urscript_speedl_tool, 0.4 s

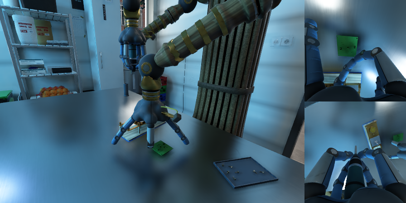R -97 58 745, 0 100 3, -39 2 -92, 26, tips 0 -22 176, 23 0 175, 1 24 176, -23 0 176. L -3 319 455, 0 100 1, 2 1 -100, 0, tips 0 9 162, 136 0 166, 0 -9 162, -134 0 167. Base. Camera 345, 0 32 95, 100 -1 0

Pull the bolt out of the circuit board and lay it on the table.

speedl(in_tool([0.000, 0.000, 0.000, 0.00, 0.00, 0.00]), a=5) # right
rq_move(240) # right
set_thumb([0.000, 0.000, 0.002]) # right
set_index([0.000, 0.000, 0.000]) # right
set_middle([0.000, 0.000, 0.000]) # right
set_ring([0.000, 0.000, 0.000]) # right
speedl(in_tool([0.000, 0.000, 0.000, 0.00, 0.00, 0.00]), a=5) # left
rq_move(255) # left
set_thumb([0.000, 0.000, 0.000]) # left
set_index([0.000, 0.000, 0.000]) # left
set_middle([0.000, 0.000, 0.000]) # left
set_ring([0.000, 0.000, 0.000]) # left
set_base([0.000, 0.000, 0.000])
